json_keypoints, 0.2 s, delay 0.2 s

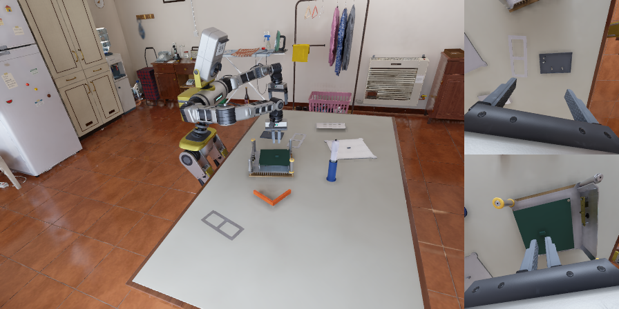R 481 -100 169, 0 0 -100, -97 -25 0, 16. L 400 257 251, 7 2 -100, -96 26 -6, 97. Base. Camera 818 -1332 873, -38 77 -52, 92 39 -9
{"right": {"points": [480.7, -99.8, 289.2, 498.2, -95.5, 169.3, 463.7, -104.4, 169.2]}, "left": {"points": [391.9, 255.0, 371.2, 344.0, 272.3, 247.7, 456.7, 241.8, 255.2]}, "base": [0.0, 0.0, 0.000]}

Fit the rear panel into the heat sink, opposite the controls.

{"right": {"points": [481.0, -99.8, 289.1, 498.4, -95.5, 169.1, 463.9, -104.4, 169.0]}, "left": {"points": [436.8, 304.9, 327.5, 410.7, 296.3, 196.8, 520.7, 324.2, 225.4]}}
